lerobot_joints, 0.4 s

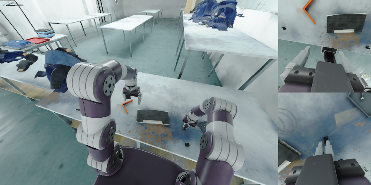R joints 8 51 19 85 0 25 10, 487 -253 44, 0 0 -100, -31 -95 0, 11. L joints 1 13 -2 115 0 55 -1, 401 198 330, 0 0 -100, 0 -100 0, 94. Torso joints 712. Base. Camera 20 25 830, 67 22 -71, 31 -95 0
{"right_j1.pos": 8.5, "right_j2.pos": 50.7, "right_j3.pos": 19.0, "right_j4.pos": 85.2, "right_j5.pos": -0.2, "right_j6.pos": 25.0, "right_j7.pos": 9.7, "right_grip.pos": 12, "left_j1.pos": 1.5, "left_j2.pos": 12.8, "left_j3.pos": -2.4, "left_j4.pos": 114.5, "left_j5.pos": 0.0, "left_j6.pos": 55.1, "left_j7.pos": -1.5, "left_grip.pos": 100, "t1.pos": 712.5, "forward.pos": 0.0, "left.pos": 0.0, "turn_left.pos": 0.0}

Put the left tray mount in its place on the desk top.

{"right_j1.pos": 8.4, "right_j2.pos": 52.8, "right_j3.pos": 19.3, "right_j4.pos": 83.8, "right_j5.pos": -0.2, "right_j6.pos": 24.0, "right_j7.pos": 8.5, "right_grip.pos": 12, "left_j1.pos": 1.5, "left_j2.pos": 12.8, "left_j3.pos": -2.4, "left_j4.pos": 114.5, "left_j5.pos": 0.0, "left_j6.pos": 55.1, "left_j7.pos": -1.5, "left_grip.pos": 100, "t1.pos": 712.5, "forward.pos": 0.1, "left.pos": 0.0, "turn_left.pos": 0.0}
